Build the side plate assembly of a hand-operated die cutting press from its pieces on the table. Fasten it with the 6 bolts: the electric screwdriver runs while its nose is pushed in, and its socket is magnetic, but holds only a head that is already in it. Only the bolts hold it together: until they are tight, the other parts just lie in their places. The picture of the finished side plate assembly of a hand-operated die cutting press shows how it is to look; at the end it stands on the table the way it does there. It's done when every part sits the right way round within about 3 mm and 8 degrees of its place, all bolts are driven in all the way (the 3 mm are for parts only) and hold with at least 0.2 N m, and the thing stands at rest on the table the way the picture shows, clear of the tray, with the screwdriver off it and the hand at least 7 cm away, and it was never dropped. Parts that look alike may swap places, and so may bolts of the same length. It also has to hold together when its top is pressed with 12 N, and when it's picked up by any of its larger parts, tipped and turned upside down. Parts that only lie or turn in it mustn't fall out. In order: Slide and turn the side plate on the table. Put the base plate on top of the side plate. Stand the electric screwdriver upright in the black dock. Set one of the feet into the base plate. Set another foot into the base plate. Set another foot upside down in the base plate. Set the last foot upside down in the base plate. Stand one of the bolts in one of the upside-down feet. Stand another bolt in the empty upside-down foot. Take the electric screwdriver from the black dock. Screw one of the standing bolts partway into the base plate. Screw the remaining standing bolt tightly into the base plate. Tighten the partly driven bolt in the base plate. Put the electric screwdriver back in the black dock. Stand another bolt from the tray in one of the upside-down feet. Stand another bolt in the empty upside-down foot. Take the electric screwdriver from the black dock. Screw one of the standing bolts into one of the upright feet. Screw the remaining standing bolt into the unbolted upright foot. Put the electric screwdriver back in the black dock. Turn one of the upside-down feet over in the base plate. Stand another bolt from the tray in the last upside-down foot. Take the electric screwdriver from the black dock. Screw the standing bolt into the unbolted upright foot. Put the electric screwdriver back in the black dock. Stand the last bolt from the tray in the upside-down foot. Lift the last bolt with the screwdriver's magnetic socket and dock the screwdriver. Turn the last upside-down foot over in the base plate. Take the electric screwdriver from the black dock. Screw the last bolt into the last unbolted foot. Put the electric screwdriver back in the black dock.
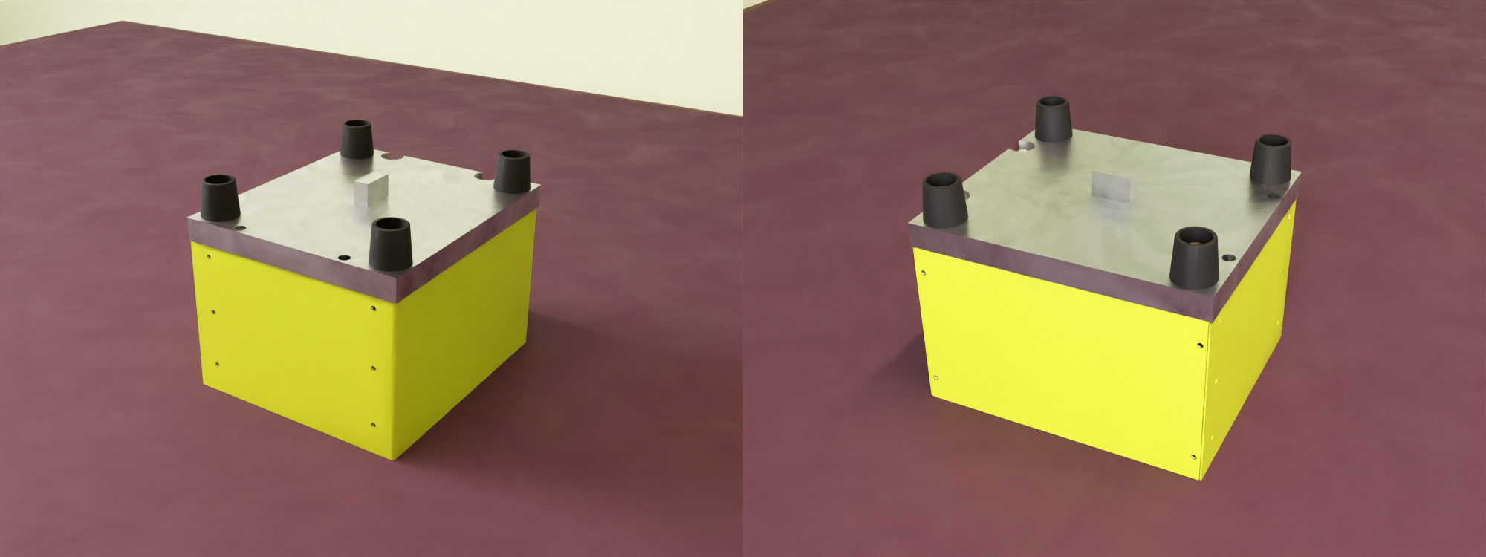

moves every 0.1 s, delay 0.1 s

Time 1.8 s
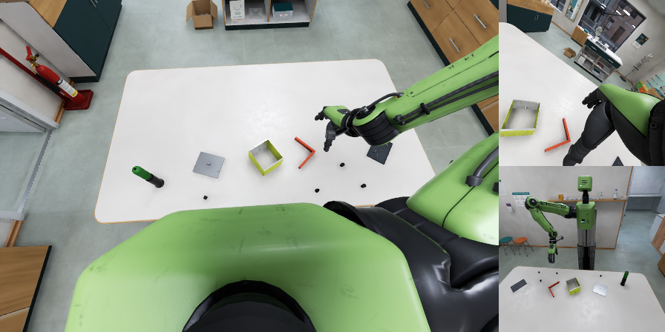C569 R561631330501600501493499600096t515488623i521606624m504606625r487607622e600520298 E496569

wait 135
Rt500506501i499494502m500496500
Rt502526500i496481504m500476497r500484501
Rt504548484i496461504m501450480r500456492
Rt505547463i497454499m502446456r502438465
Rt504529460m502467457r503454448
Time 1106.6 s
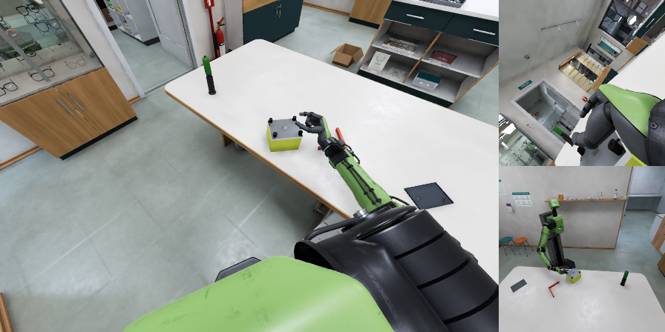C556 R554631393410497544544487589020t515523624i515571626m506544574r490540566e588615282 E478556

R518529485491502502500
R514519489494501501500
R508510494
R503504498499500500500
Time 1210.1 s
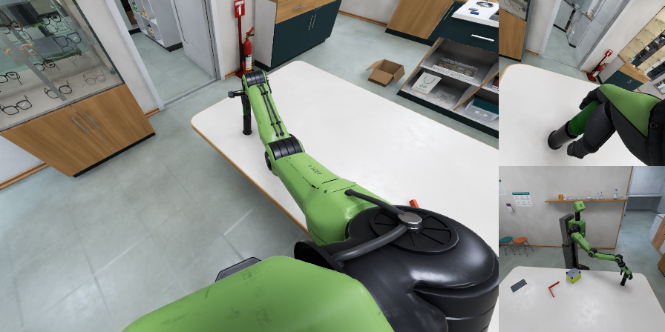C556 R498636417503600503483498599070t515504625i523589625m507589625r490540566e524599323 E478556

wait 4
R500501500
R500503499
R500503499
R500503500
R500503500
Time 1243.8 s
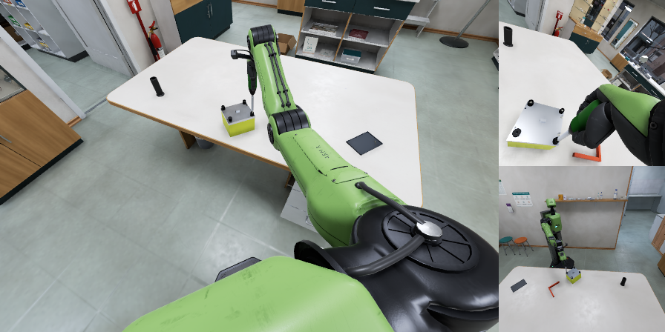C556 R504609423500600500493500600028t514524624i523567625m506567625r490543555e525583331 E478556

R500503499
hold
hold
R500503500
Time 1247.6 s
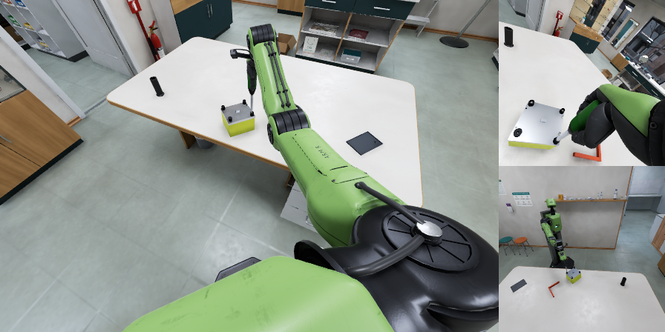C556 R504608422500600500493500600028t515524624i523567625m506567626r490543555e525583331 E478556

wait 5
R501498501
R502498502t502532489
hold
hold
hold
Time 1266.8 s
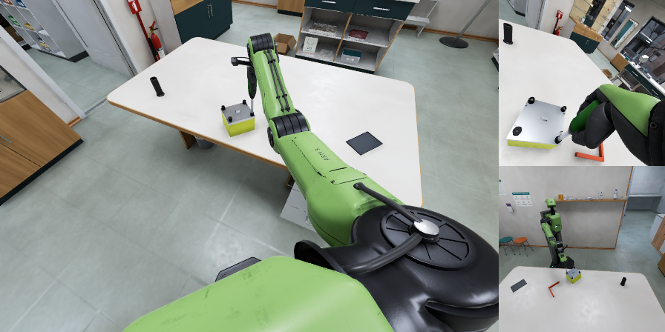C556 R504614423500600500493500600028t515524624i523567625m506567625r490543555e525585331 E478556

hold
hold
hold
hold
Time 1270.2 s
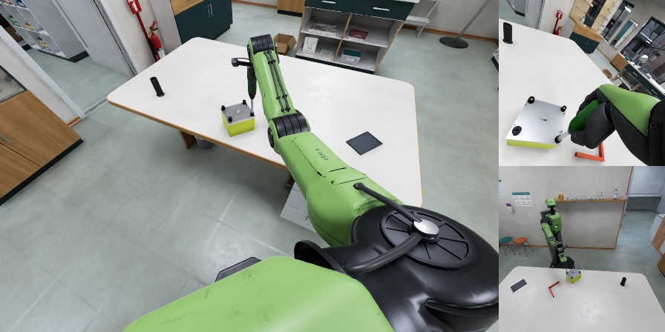C556 R504614423500600500493500600028t517523624i523566625m507566625r490543555e525586331 E478556

R500503500t502534488
R500501499
R500499499
R500498499
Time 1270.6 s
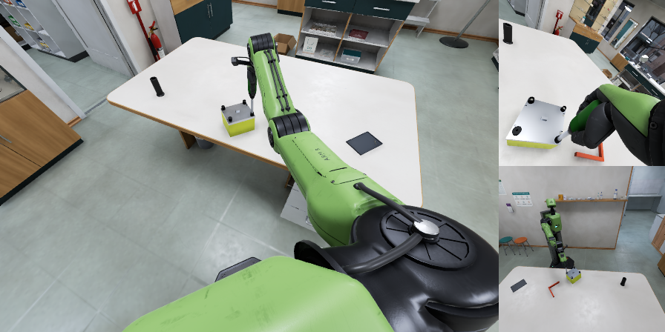C556 R504613423500600500493500600028t516523624i523566625m507566625r490543555e525585331 E478556

R500495499500500500500
R500491499
R500485499
R499480499
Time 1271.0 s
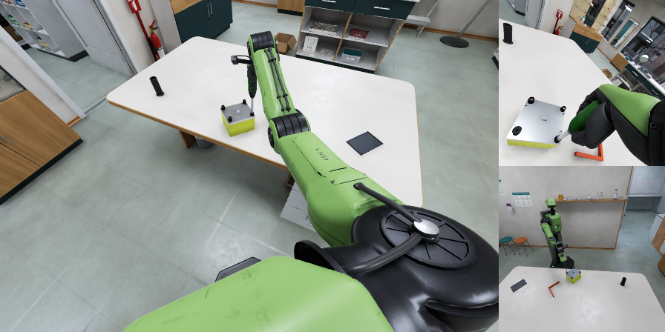C557 R504612422500600500493500600028t516523624i524566625m507566625r490543555e525585330 E478556

R499480499
R499482499
R500487499
R500490500
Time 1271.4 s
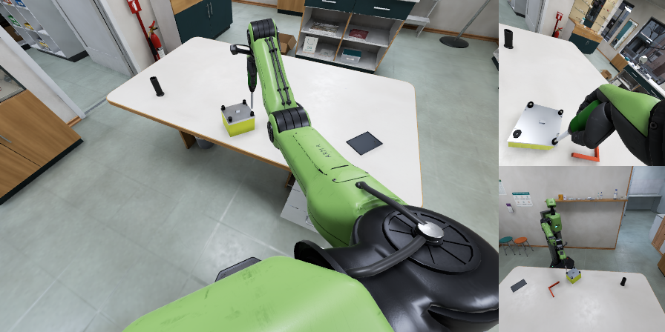C556 R504604422500600500493500600028t516523624i524566625m507566625r490543555e525582332 E478556

hold
hold
R500499499
hold
hold
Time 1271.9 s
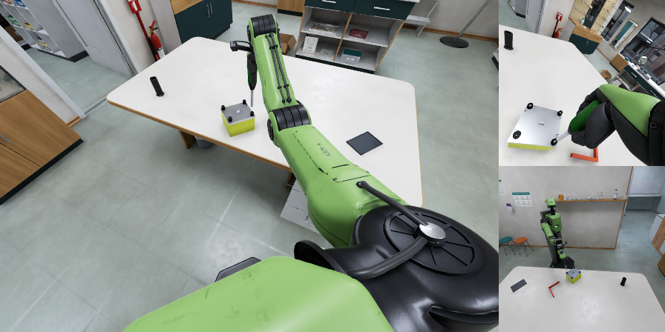C556 R504603422500600500493500600028t516523624i524566625m507566625r490543555e525581332 E478556

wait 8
Rt502533488
hold
hold
Rt503533488
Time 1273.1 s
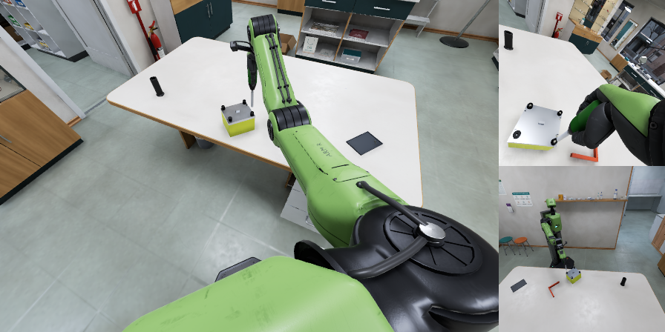C556 R504603422500600500493500600028t515523624i524566625m507567626r490543555e525581332 E478556

hold
hold
Rt504533488
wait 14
R505498500500501500500
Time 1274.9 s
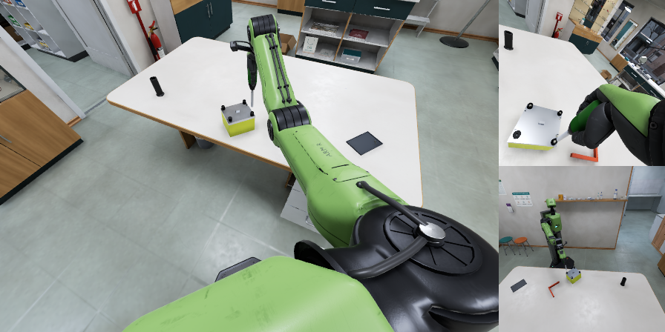C556 R504603422500600500493500600028t515523624i524566625m507567626r490543555e525581332 E478556

R513498501500503500500
R527496502500507500500
R539493503500510500500
R547492501500512500500
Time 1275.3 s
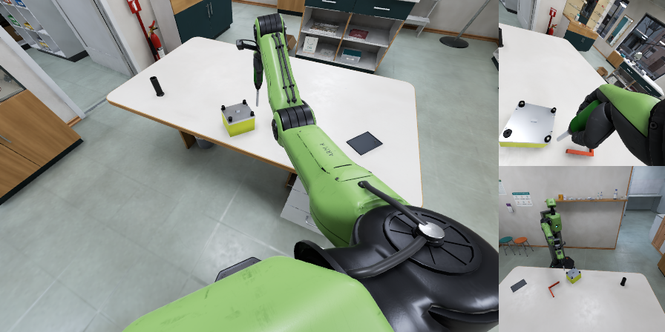C556 R512602423500600500500500600028t515523624i524566625m507567626r490543555e528581332 E478556

R550493497500514500500
R552493495500515500500
R553492495500515499500
R553489492500515499500
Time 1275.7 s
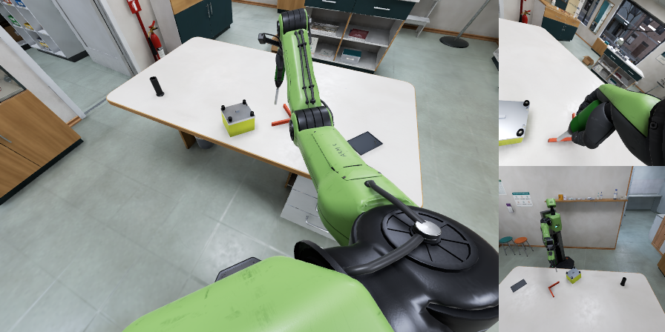C556 R533600422500600500521500598028t515523624i524566625m507567626r490543555e538582333 E478556

R553486489500515499500
R549485486500515500500t504533488
R544487485500515500500
R533489487500511500500
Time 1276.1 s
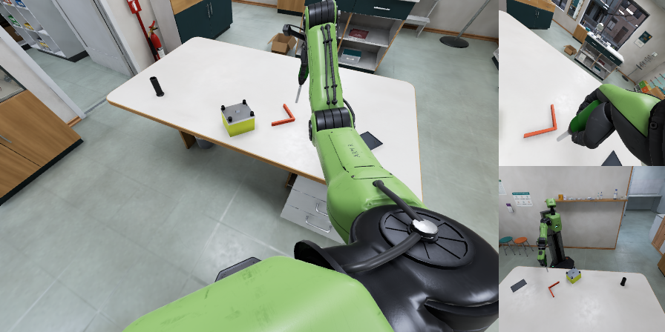C556 R555595418500600500542500591028t515523624i524566625m507567626r490543555e550582332 E478556

R522491491500507500500
R511494494500504500500
hold
hold
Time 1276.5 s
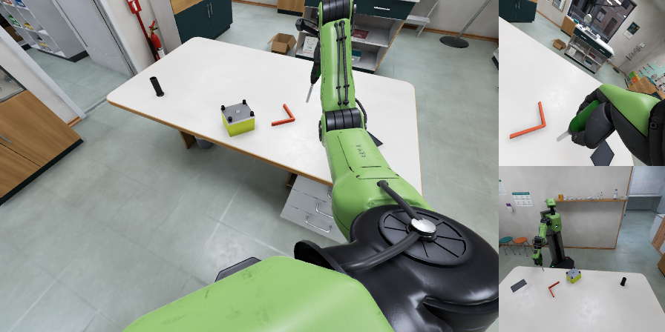C556 R563592415500600500551500586028t515523624i524566625m507567626r490543555e556582331 E478556

R500499499
hold
B501500501
R497498500500499500500 B507500506
R491499502500498500500 B516500512
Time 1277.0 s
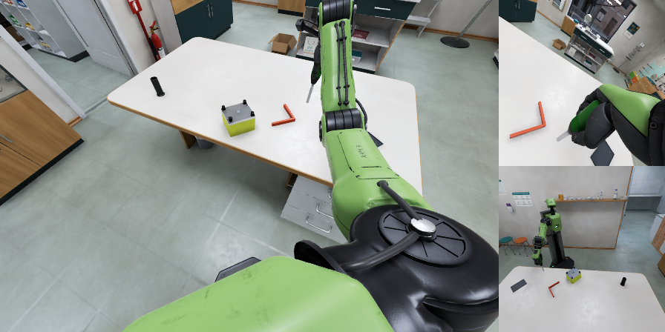C556 R563592415500600500551500586028t515523624i524566625m507567626r490543555e556582330 E478556

R484500504500497500500 B526500516
R486501505500498500500 B535500517
R490500503500498500500 B543500522
R490499503500498501500m499486494 B550500528
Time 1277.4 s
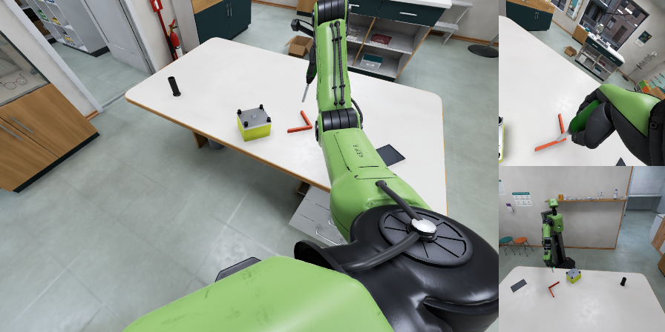C556 R558592416499600501548500588028t515523624i524566625m507567626r490543555e556582328 E478556

R486499504500497501500 B556500534
R482500505500497501500 B562500541
R481500504500496501500 B566501547
R483499503500497501500 B568501551
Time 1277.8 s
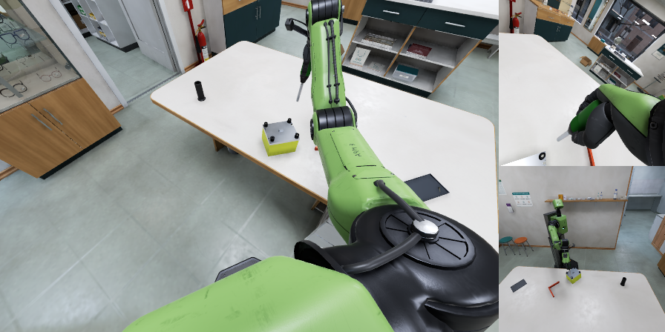C556 R552592417497600500544501590028t515523624i523566625m506567625r490543555e554582328 E478556

R486499502501497501500 B569501552
R490498501 B570502554
R492498500500498500500 B569502556
R494498500500499500500 B566502554
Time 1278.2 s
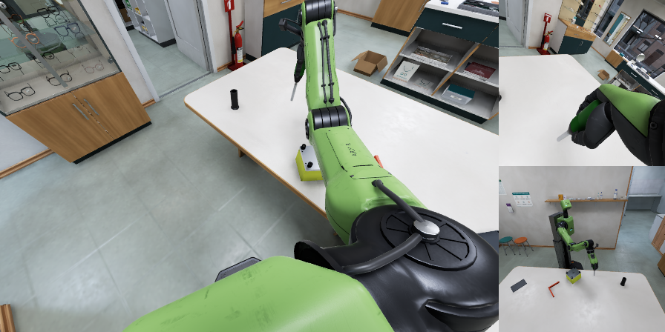C556 R547593419496600501540501592028t515524624i523566625m506567625r490543555e551581328 E478556

R499498498 B563502551
R504497496501501500500 B558502548
R507497496500502500500 B552501542
R511497496500502499500 B545501536
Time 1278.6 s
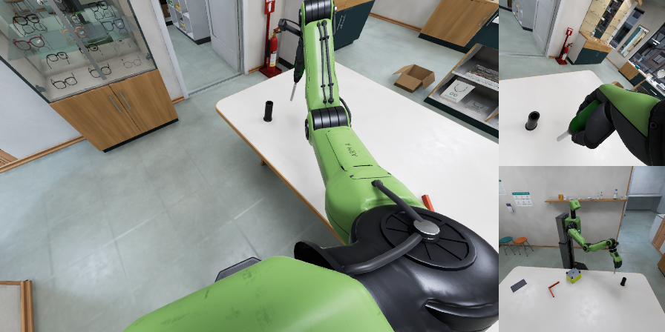C557 R548593418496600501541501591028t515524624i523566625m506566625r490543555e551582328 E478556

R515496495500503499500 B538500531
R515497494500503499500 B529500525
R517496493500504499500 B520500518
R518496493500504499500 B511500511
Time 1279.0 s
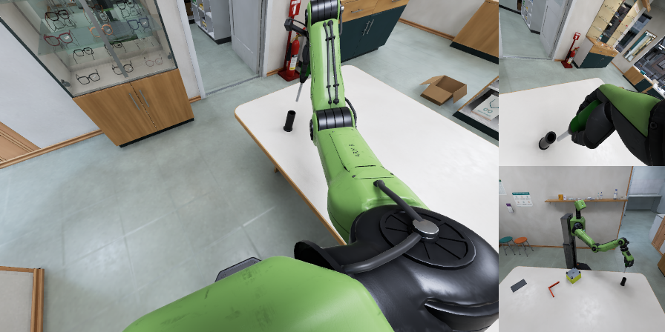C557 R554593417498600500544501590028t515524624i523566625m506566625r490543555e552582330 E478556

R521496493500504499500
R520497493500504499500
R515497495500503499500
R507498497
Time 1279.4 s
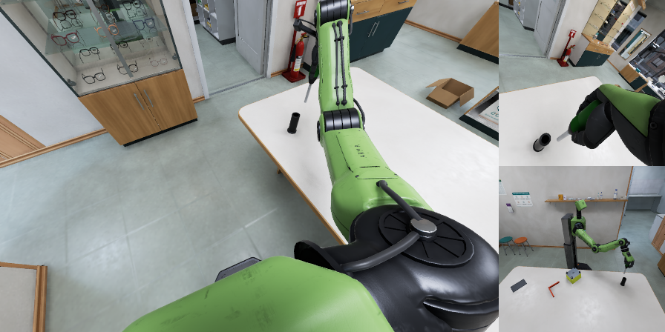C556 R562592415500600500550500587028t515524624i523566625m506566625r490543555e555582331 E478556

hold
hold
R501498499500500500500
hold
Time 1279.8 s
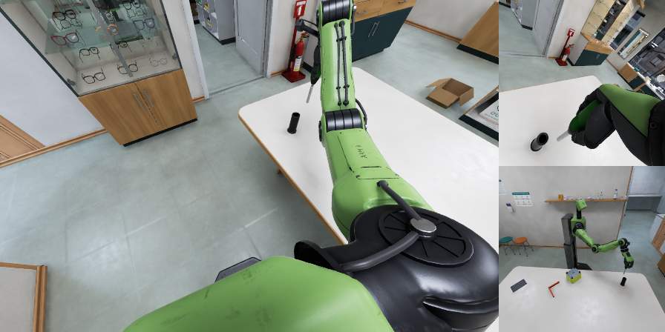C556 R563592415500600500550500586028t515524624i523566625m506566625r490543555e556582330 E478556

hold
Rt503533488
R498501500
R495508502500499500500
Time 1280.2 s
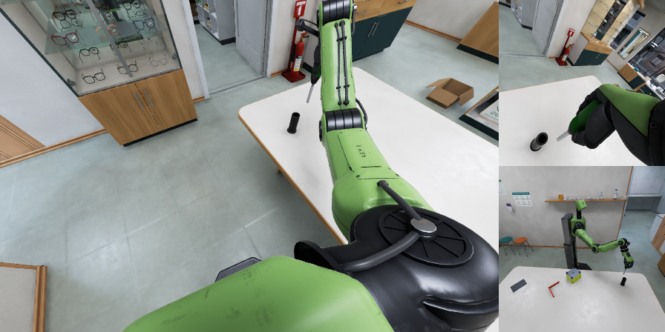C556 R563592415500600500550500586028t515524624i523566625m506566625r490543555e556582331 E478556

R491517505500497500500m500485494
R486529509500496500500
R483535511500496500500
R486531508500497500500
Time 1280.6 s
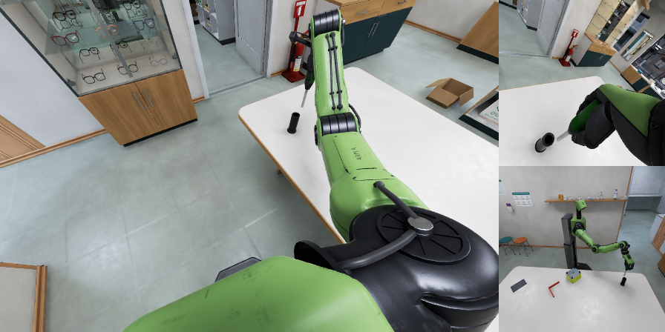C556 R558602418500600499547500588028t515524624i523566625m506566625r490543555e554585330 E478556

R491521504500498500500
R496509501501499500500
hold
hold
